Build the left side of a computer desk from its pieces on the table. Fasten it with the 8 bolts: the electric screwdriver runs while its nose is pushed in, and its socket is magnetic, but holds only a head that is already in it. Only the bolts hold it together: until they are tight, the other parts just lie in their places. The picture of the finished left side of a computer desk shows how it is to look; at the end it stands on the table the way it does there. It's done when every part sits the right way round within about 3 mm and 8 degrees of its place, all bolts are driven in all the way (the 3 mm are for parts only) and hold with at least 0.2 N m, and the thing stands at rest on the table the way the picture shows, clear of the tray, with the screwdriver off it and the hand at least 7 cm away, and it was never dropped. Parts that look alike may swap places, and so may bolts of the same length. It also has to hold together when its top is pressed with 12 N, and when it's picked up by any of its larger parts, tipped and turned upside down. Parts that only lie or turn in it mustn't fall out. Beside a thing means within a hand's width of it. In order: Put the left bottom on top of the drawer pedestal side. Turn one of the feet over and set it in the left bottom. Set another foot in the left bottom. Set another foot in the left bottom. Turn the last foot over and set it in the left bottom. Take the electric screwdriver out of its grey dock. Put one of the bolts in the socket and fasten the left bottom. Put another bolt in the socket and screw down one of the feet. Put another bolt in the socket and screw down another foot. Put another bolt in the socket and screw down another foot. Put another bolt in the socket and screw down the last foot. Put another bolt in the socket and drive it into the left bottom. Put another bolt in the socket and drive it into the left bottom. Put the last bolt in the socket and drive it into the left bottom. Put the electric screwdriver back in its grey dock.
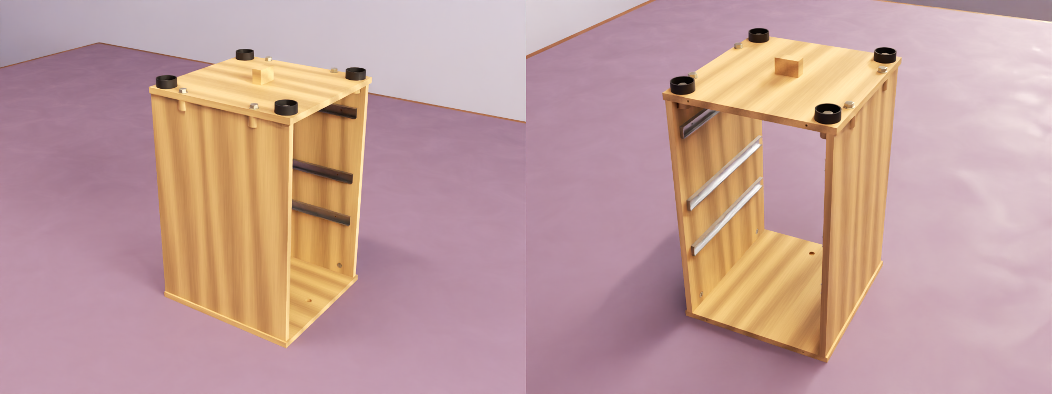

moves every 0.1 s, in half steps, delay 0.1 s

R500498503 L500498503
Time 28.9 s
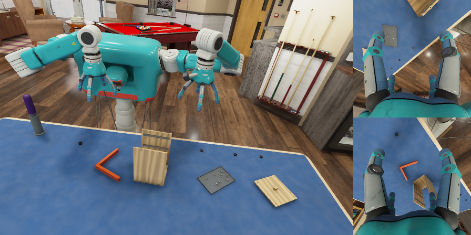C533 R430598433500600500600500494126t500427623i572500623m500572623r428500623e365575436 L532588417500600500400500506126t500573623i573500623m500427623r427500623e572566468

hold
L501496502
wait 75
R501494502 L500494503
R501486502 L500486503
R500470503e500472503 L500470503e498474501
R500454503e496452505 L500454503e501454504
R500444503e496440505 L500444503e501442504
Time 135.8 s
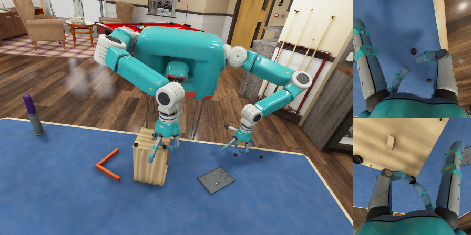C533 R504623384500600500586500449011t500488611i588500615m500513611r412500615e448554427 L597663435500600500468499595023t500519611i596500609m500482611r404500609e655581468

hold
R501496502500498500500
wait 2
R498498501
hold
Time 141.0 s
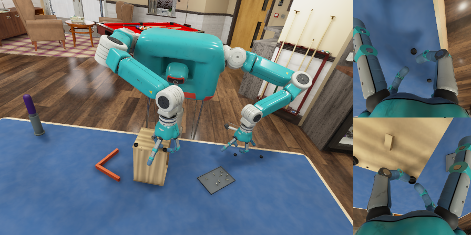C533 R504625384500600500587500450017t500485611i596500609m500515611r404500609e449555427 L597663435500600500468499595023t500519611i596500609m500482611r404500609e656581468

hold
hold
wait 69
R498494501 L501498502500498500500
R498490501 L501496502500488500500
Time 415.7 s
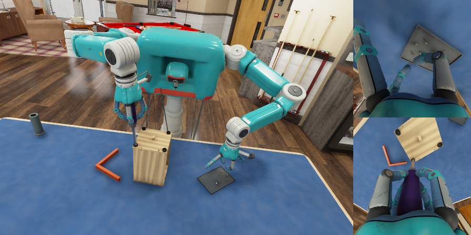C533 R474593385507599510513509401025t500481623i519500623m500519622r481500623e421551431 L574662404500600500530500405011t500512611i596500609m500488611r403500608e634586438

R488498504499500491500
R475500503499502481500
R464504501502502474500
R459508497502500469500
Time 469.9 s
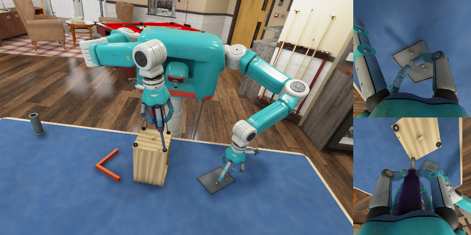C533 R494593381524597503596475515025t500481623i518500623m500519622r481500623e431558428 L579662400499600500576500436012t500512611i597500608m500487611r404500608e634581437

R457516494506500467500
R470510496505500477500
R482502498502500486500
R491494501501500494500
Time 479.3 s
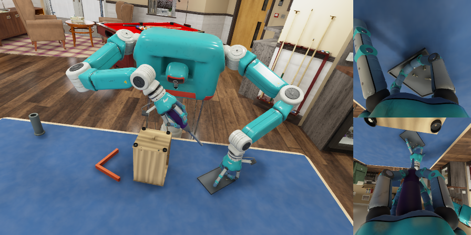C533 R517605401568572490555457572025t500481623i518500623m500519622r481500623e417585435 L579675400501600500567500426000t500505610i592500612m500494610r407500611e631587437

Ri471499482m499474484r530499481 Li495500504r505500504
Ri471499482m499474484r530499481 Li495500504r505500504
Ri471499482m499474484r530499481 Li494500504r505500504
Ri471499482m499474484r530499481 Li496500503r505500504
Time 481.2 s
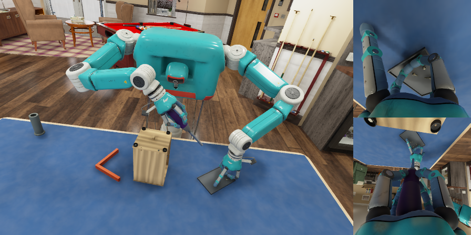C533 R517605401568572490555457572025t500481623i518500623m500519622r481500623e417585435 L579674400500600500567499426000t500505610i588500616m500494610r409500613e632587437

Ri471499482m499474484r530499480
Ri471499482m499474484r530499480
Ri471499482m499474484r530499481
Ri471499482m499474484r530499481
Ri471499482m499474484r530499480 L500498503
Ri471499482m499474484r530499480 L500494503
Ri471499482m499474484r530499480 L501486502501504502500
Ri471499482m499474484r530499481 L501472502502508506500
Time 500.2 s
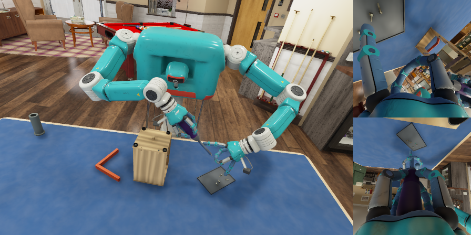C533 R528615400568572490555457572025t500481623i518500623m500519622r481500623e428594435 L557647397426567507479487403000t500504611i586500616m500495611r414500616e641589447

Ri471497482m499474484r530497481
Ri471497482m499474484r530497481
Ri471497482m499474485r530497481
Ri471497482m499474485r530497481
Ri471497482m499474484r530497481
Ri471497482m499474484r530497481
Ri471497482m499474484r530497481
Ri471497482m499474485r530497481
Ri471497482m499474485r530497481
Ri471497482m499474484r530497481
Ri471497482m499474484r530497481
Ri471497482m499474484r530497481
Ri471497482m499474485r530497481
Ri471497482m499474485r530497481
Ri471497482m499474484r530497481
Ri471497482m499474484r530497481
Ri471497482m499474484r530497481
Ri471497482m499474485r530497481
Ri471497482m499474485r530497481
Ri471497482m499474484r530497481
Ri471497482m499474484r530497481
Ri471497482m499474484r530497481
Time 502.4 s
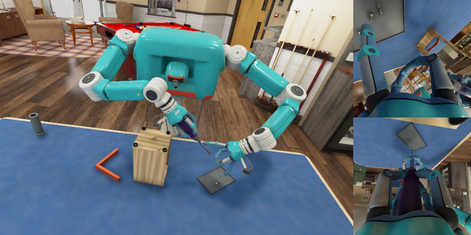C533 R528615400568572490555457572025t500481623i518500623m500519622r481500623e428594435 L557647397426567507479487403000t500504611i586500616m500495611r414500616e641589447

Ri471497482m499474485r530497481
Ri471497482m499474485r530497481
Ri471497482m499474484r530497481
Ri471497482m499474484r530497481
Ri471497482m499474484r530497481
Ri471497482m499474485r530497481
Ri471497482m499474485r530497481
Ri471497482m499474484r530497481
Ri471497482m499474484r530497481
Ri471497482m499474484r530497481
Ri471497482m499474485r530497481
Ri471497482m499474485r530497481
Ri471497482m499474484r530497481
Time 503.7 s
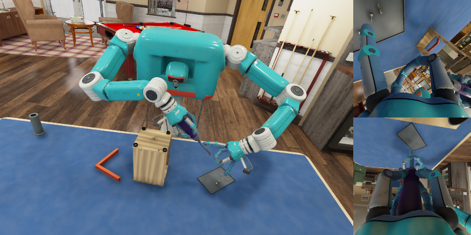C533 R528615400568572490555457572025t500481623i518500623m500519622r481500623e428594435 L557647397426567507479487403000t500504611i586500616m500495611r414500616e641589447

Ri471497482m499474484r530497481
Ri471497482m499474484r530497481
Ri471497482m499474485r530497481
Ri471497482m499474485r530497481
Ri471497482m499474484r530497481
Ri471497482m499474484r530497481
Ri471497482m499474484r530497481
Ri471497482m499474484r530497481
Ri471497482m499474485r530497481
Ri471497482m499474485r530497481
Ri471497482m499474484r530497481
Ri471497482m499474484r530497481
Ri471497482m499474484r530497481
R495490503i471497482m499474484r530497481 L506492501t500499499i501500499m500503498r499500499
R488482504i471497482m499474485r530497481 L517482500t500501500i504500497m500500499r495500497
R476468505498500501500i471497482m499474485r530497481 L527474500496504498500t500507500i508500494m500494500r492500494
R463452507498498504500i471497482m499474484r530497481 L533472499487512495500t500510500i509500493m500491500r492500494
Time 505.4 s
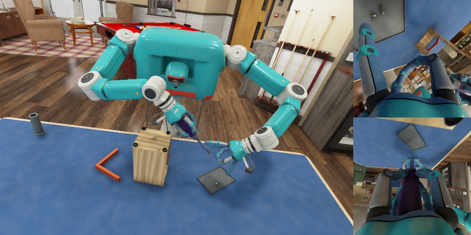C533 R525612400568572490555458572025t500481623i518500623m500519622r481500623e425592435 L561644397427568507478486404000t500505611i590500614m500494611r410500613e642587448

R457436508498494514500i471497482m499474484r530497481 L530478498471526491500r494500495
R461424511494490526500i471497482m499474484r530497481 L521494502458540486500
R472420512492486537500i471497482m499474484r530497481 L512508504452552480500
R480418514494482546500i471497482m499474484r530497481 L508514504449560477500
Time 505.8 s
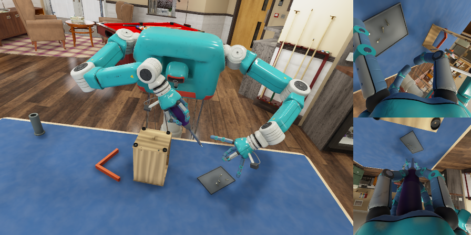C533 R517598402555583491557471577025t500481623i518500623m500519622r481500623e424578431 L566644396436576506450464421013t500514611i596500609m500487611r404500609e644584449

R485422513494480551500i471497482m499474484r530497481 L505516504449566477500
R488428514494478551500i471497482m499474484r530497481 L503518505453568479500
R486440518497478548500i471497482m499474484r530497481 L503518505458568478500
R479456522500478544500i471497482m499474484r530497481 L505516504459570477500
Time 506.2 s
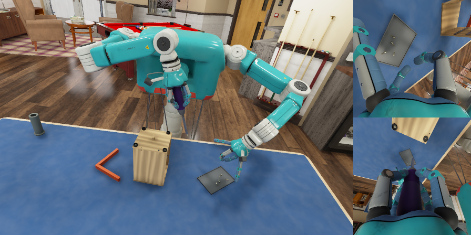C533 R513584405522597494550494586025t500481623i518500623m500519622r481500623e435556428 L567648397452588505415456471014t500514611i596500609m500486611r404500609e641584445

R475478523501482539500i471497482m499474484r530497481e526438506 L503516505463574475500
R477498519501488529500i471497482m499474484r530497481e507448507 L503516505468574476500e484492477
R482506515502492516500i471497482m499474484r530497481e499466506 L506518505471576476500
R491508509500496507500i471497482m499474484r530497481 L505516504475578476500
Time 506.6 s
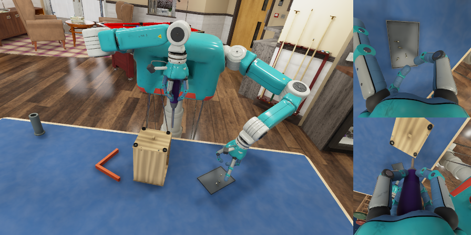C533 R507583409501600497541503591025t500481623i518500623m500519622r481500623e439546429 L569653397471596503409472532014t500514611i596500609m500486611r404500609e638582441

R498508504i471497482m499474484r530497481e498492501 L502520506480578475500
Ri471497482m499474484r530497481 L504518502482580474500
R500496503500500500500i471497482m499474484r530497481 L505518504487576475500
Ri471497482m499474484r530497481 L503518505492566479500
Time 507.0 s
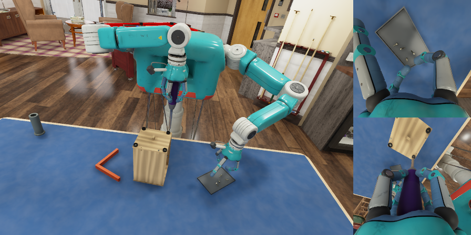C533 R507585409500600496541503591025t500481623i518500623m500519622r481500623e438545429 L570658398491600501440494580014t500514611i596500609m500486611r404500609e632582436

Ri471497482m499474484r530497481 L502518503496548483500
Ri471497482m499474484r530497481 L502516503497528490500
Ri471497482m499474484r530497481 L502510503499514496500
Ri471497482m499474484r530497481
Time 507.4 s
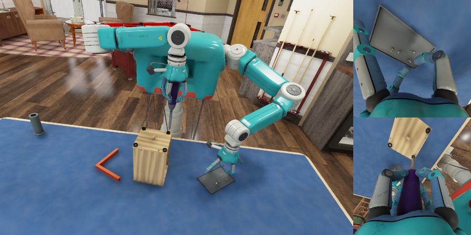C533 R507585409500600497541503591025t500481623i518500623m500519622r481500623e438545429 L571662398500600500461500592014t500514611i596500609m500486611r404500609e629583434

Ri471497482m499474484r530497481
Ri471497482m499474484r530497481
Ri471497482m499474484r530497481
Ri471497482m499474484r530497481
Ri471497482m499474484r530497481
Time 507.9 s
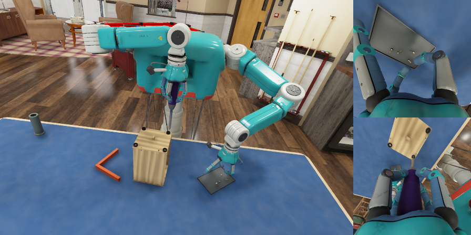C533 R507585409500600497541503591025t500481623i518500623m500519622r481500623e438545429 L571662398500600501462500593014t500514611i596500609m500486611r404500609e629583434

Ri471497482m499474484r530497481
Ri471497482m499474484r530497481
Ri471497482m499474484r530497481
Ri471497482m499474484r530497481
Ri471497482m499474484r530497481
Ri471497482m499474484r530497481
Ri471497482m499474484r530497481
Ri471497482m499474484r530497481
Ri471497482m499474484r530497481
Ri471497482m499474484r530497481
Ri471497482m499474484r530497481
Ri471497482m499474484r530497481
Ri471497482m499474484r530497481
Ri471497482m499474484r530497481
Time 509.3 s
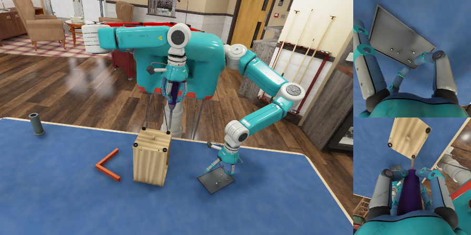C533 R507585409500600497541503591025t500481623i518500623m500519622r481500623e438545429 L571662398500600501462500593014t500514611i596500609m500486611r404500609e629583434

Ri471497482m499474484r530497481
Ri471497482m499474484r530497481
R497496502i471497482m499474484r530497481
R497500502i471497482m499474484r530497481
R497504502i471497482m499474484r530497481
R500506503i471497482m499474484r530497481
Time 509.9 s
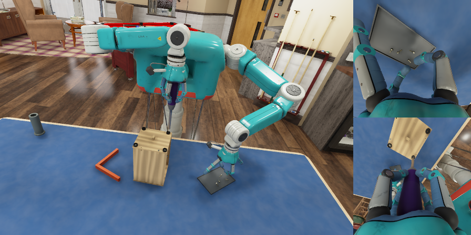C533 R506586409500600497541503591025t500481623i518500623m500519622r481500623e438546429 L571662398500600501462500593014t500514611i596500609m500486611r404500609e629583434

R502506503i471497482m499474484r530497481
R504502502i471497482m499474484r530497481
R508498501i471497482m499474484r530497481
R510496500i471497482m499474484r530497481
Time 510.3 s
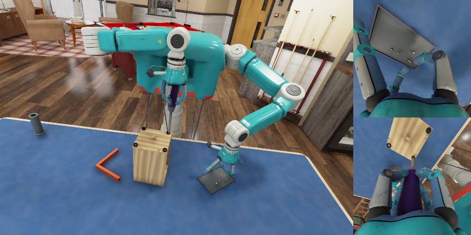C533 R507588409500600497541503591025t500481623i518500623m500519622r481500623e438546429 L571662398500600501462500593014t500514611i596500609m500486611r404500609e629583434

R510494500i471497482m499474484r530497481
R507494503i471497482m499474484r530497481
Ri471497482m499474484r530497481
R500492503i471497482m499474484r530497481
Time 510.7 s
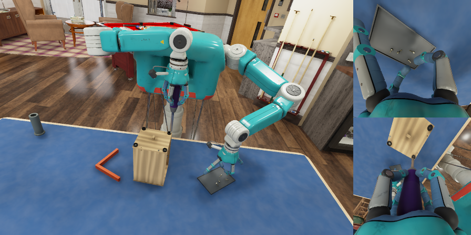C533 R509588409500600497541503591025t500481623i518500623m500519622r481500623e440546428 L571662398500600501462499593014t500514611i596500609m500486611r404500609e629583434

R496490501i471497482m499474484r530497481
R494488502i471497482m499474484r530497481
R495486503i471497482m499474484r530497481
R498484504i471497482m499474484r530497481
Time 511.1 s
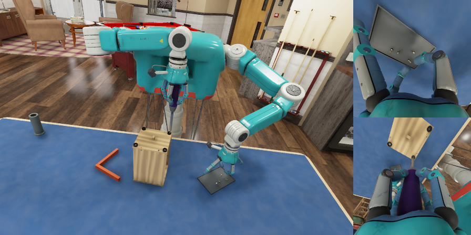C533 R508586409500600497541503591025t500481623i518500623m500519622r481500623e439546429 L571662398500600501462499593014t500514611i596500609m500486611r404500609e629583434

R500484503i471497482m499474484r530497481
R500488503i471497482m499474484r530497481
Ri471497482m499474484r530497481
Ri471497482m499474484r530497481
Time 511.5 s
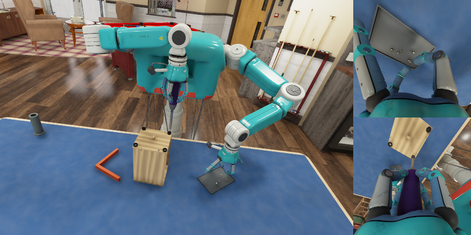C533 R508585409500600497541503591025t500481623i518500623m500519622r481500623e439545429 L571662398500600501462499593014t500514611i596500609m500486611r404500609e629583434

Ri471497482m499474484r530497481
Ri471497482m499474484r530497481
Ri471497482m499474484r530497481
Ri471497482m499474484r530497481
Ri471497482m499474484r530497481
Ri471497482m499474484r530497481
Ri471497482m499474484r530497481
Ri471497482m499474484r530497481
Ri471497482m499474484r530497481
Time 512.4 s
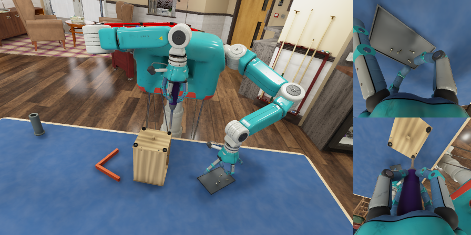C533 R508585409500600497541503591025t500481623i518500623m500519622r481500623e439545429 L571662398500600501462499593014t500514611i596500609m500486611r404500609e629583434

Ri471497482m499474484r530497481
Ri471497482m499474484r530497481
Ri471497482m499474484r530497481
Ri471497482m499474484r530497481
Ri471497482m499474484r530497481
Ri471497482m499474484r530497481
Ri471497482m499474484r530497481
Ri471497482m499474484r530497481
Ri471497482m499474484r530497481
Ri471497482m499474484r530497481
Ri471497482m499474484r530497481
